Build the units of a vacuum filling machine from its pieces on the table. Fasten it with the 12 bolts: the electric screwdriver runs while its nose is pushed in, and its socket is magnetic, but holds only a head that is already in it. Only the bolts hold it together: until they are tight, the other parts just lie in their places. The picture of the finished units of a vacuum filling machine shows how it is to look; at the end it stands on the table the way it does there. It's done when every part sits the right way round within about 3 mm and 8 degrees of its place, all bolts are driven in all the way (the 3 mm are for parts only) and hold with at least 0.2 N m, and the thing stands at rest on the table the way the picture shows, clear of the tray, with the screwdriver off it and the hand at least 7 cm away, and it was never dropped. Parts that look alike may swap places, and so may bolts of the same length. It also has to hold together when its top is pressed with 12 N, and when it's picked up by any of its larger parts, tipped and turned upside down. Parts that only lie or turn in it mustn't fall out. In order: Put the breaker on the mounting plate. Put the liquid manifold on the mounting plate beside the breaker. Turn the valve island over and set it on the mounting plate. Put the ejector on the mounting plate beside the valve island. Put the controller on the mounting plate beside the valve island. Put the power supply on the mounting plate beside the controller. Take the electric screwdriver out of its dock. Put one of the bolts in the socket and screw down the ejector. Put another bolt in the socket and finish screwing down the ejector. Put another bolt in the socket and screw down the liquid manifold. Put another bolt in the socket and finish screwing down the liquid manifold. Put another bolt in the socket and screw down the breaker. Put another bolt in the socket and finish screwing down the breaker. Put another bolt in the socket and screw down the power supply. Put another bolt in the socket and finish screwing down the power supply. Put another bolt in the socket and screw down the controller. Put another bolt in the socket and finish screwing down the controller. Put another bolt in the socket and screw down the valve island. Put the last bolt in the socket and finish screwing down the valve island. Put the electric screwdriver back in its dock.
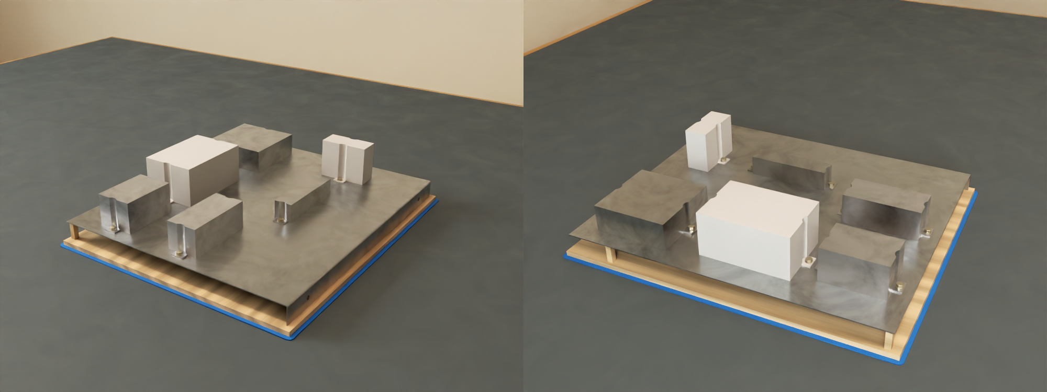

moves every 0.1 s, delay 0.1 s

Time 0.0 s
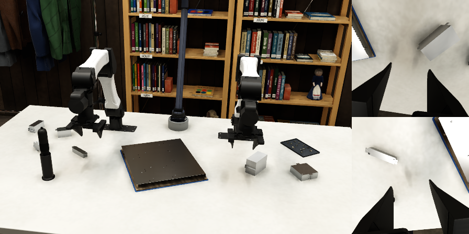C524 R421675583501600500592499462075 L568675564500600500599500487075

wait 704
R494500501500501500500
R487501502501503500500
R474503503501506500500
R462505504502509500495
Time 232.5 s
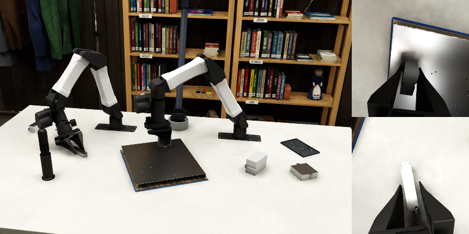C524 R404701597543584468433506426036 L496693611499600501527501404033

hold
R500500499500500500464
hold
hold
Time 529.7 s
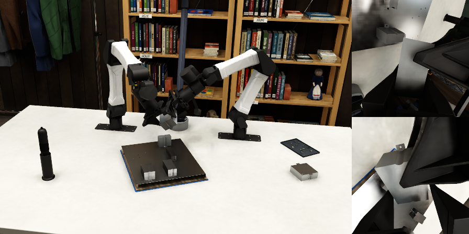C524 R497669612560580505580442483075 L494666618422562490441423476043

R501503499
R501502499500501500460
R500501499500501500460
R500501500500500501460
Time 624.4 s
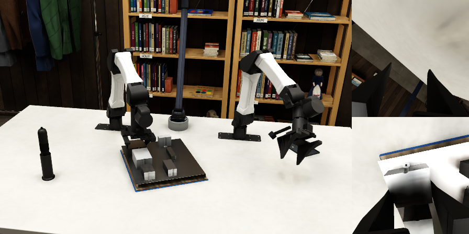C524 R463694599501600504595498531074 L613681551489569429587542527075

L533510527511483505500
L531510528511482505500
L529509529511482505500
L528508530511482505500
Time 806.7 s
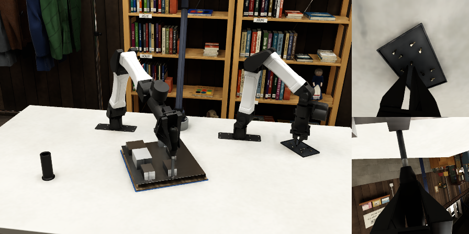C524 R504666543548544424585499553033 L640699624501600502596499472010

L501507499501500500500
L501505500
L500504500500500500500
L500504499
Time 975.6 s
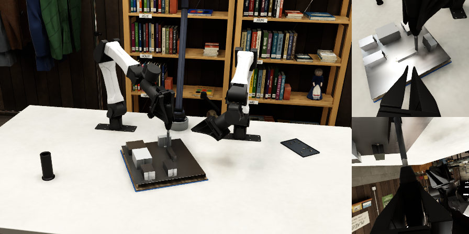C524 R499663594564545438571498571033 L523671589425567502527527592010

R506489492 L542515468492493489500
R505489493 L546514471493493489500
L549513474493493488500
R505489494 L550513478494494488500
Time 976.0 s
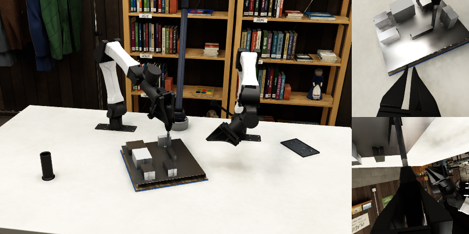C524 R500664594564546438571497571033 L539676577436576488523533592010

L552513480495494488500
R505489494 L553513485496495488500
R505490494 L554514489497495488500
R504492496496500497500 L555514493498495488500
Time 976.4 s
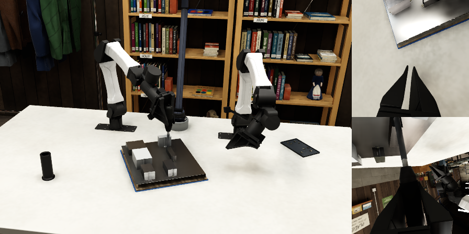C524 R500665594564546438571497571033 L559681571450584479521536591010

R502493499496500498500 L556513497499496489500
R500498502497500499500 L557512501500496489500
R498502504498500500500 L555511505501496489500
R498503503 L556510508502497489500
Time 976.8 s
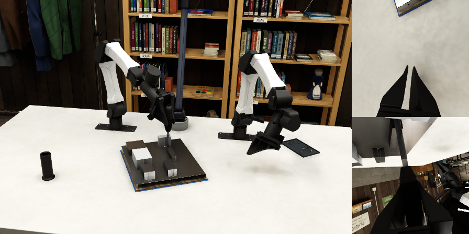C524 R499666595564545437571498571033 L579686570464590475521534592010

R499503502500500501500 L556509511503497489500
R499503502 L555509514504497490500
L554507518504497491500
L552506522505498491500
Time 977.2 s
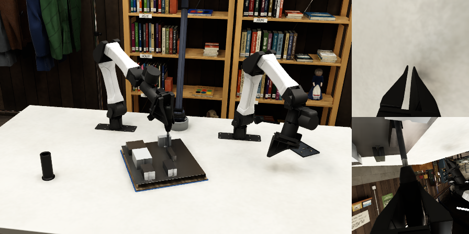C524 R499666595564544437571499571033 L600689574478595478521527594010

L550505526506498491500
L548506529507498492500
L546505532507498493500
L544505535507498494500
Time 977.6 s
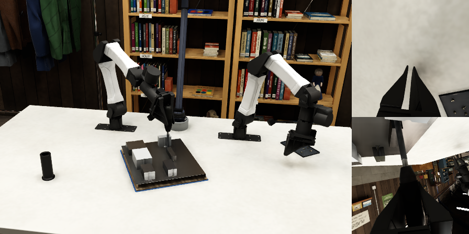C524 R499666595564544437571499571033 L619691584489598485521517596010

L542505537507499494500
L540504539508499495500
L537504541509499496500
L533506541508499497500
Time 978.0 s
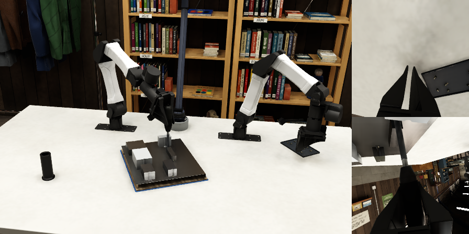C524 R499666595564544437571499571033 L634693598496600494520506598010

L528509538507499497500
L519512526505499498500
L509513513
L503511504
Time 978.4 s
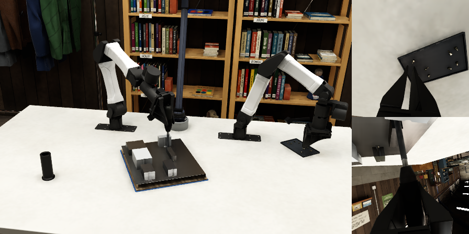C524 R499666595564544437571499571033 L643696610499600502518498598010

L501507501
hold
L500502500
hold
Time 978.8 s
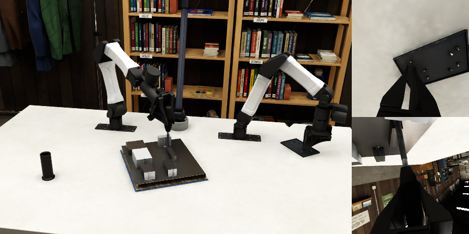C524 R499666595564544437571499571033 L643698611499600502518498598010

hold
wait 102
L501501500500502500500
L500503499500504499500
L500505499500504499500
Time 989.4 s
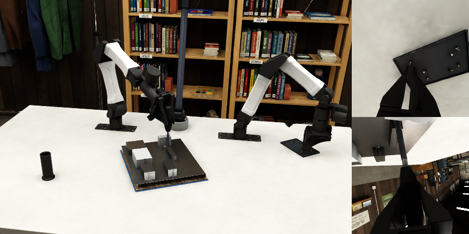C524 R499666595564544437571499571033 L643699611499600503519498598010

L500507499500504499500
L501507500
L501506500
L501505500
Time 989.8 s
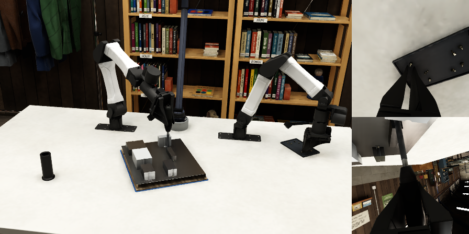C524 R499666595564544437571499571033 L643701610501600502523498597010

L501504500
L501504499
hold
L501502500
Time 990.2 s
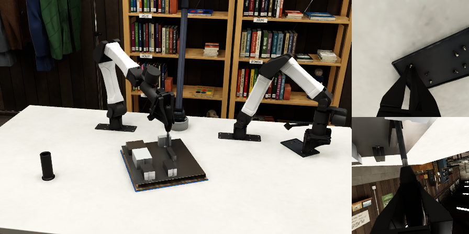C524 R499666595564544437571499571033 L644702610500600502523498597010

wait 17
R497505502502500501500 L501501500500501499500
R496509503504501502500 L501500499500502499500
R494516506506500504500 L500500499500502500500
R491524510509500507500 L500500499500501500490
R489529513510500509500
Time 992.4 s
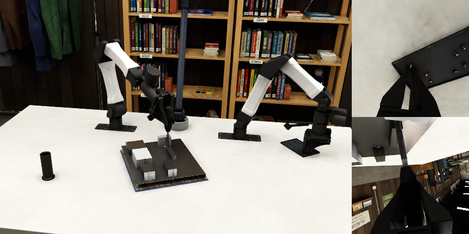C524 R499666595564544437571498570033 L643702610501600503525497597010

R487532515511500510500
R486532515
R486531515
L501498500
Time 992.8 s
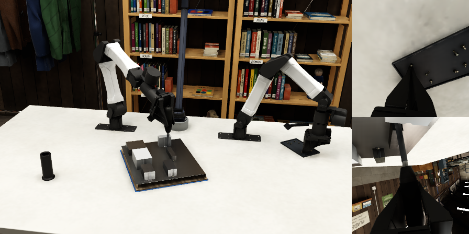C524 R499667595564545437571499571033 L643702610501600503525497597001

L500497500
L500494500
L500492500
R486530516 L500492500
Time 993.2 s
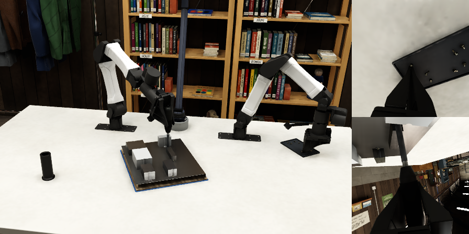C524 R499668595564545437571499571033 L643701610501600503525497597001

L500494500
R486530515 L500496500
L500498500
hold
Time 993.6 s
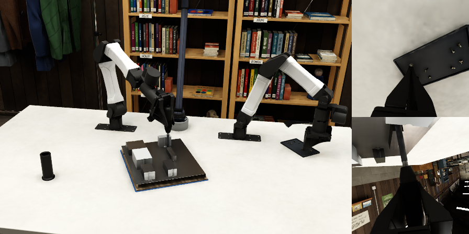C524 R499668595564545437571499571033 L643699610501600503525497597001

hold
hold
hold
R486530515
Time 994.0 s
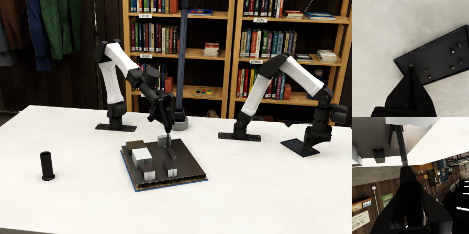C524 R499668595564545437571499571033 L643699610501600503525497597001

hold
hold
hold
hold
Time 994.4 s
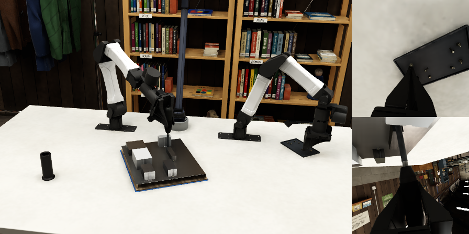C524 R499668595564545437571499571033 L643699610501600503525497597001

R486530516
hold
hold
hold
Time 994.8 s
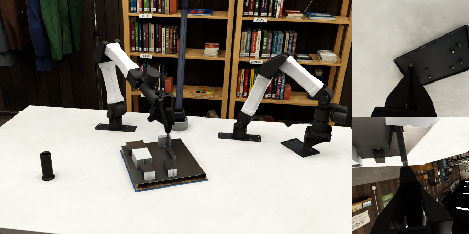C524 R499668595564545437571499571033 L643699610501600503525497597001

hold
R486530516
hold
R486530515
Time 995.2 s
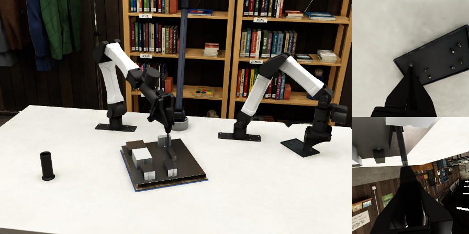C524 R499668595564544437571499571033 L643699610501600503525497597001

hold
hold
R486530515
hold
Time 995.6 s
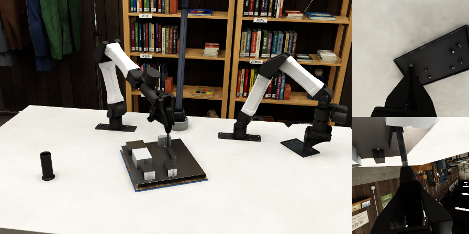C524 R499668595564545437570499571033 L643699610501600503525497597001

R485530515
hold
hold
hold
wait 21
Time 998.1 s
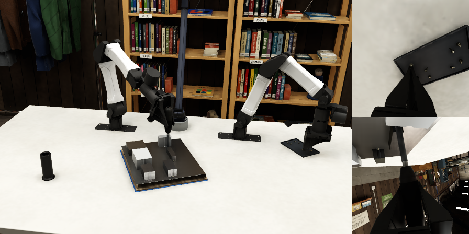C524 R499668595564544437570499571033 L643699610501600503525497597001

hold
hold
hold
hold
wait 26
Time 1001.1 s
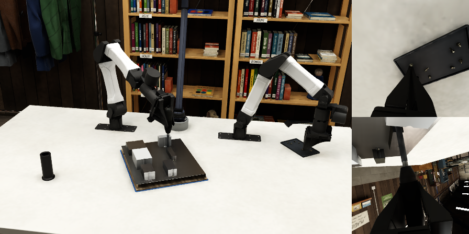C524 R499668595564544437570499571033 L643699610501600503525497597001

hold
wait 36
R488526514511501509500 L500497500
R492514509507501505500 L500492501
R496501504503501502500 L497486497
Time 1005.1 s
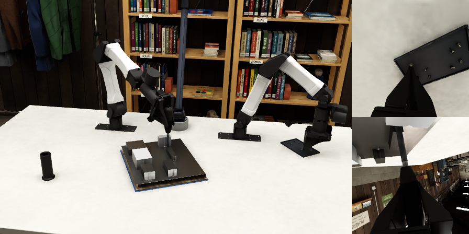C524 R499667595564544437571499571033 L644698610501600503525497597001

R501491499499501499500 L490480486498502502500
R503486495497501497500 L482480475497504503500
R503485495497500496500 L473487465495506505500
R504485496 L465494459495507506500
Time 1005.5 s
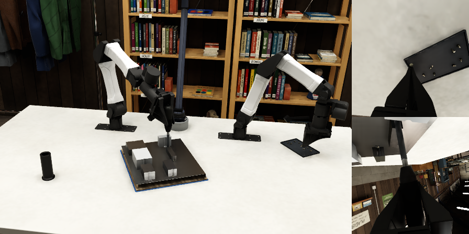C524 R499665595564543437571498570033 L638691602497600499529502596001

R504483496497500497500 L459497458494508506500
R504481496 L456498461495509507500
R504481497 L453498464496509508500
R504478497 L451497468496508508500
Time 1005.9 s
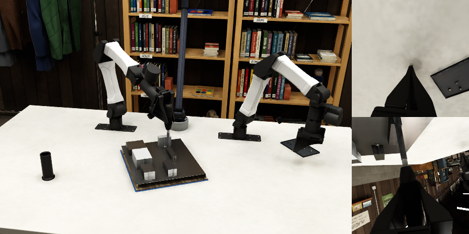C524 R499663595564544437571498571033 L622691587488599493539511591001

R503470497 L449496470497508508500
R503460498495499495500 L446495474497508508500
R504450500491497493500 L444495478498508508500
R505445502487495490500 L442495481499509509500
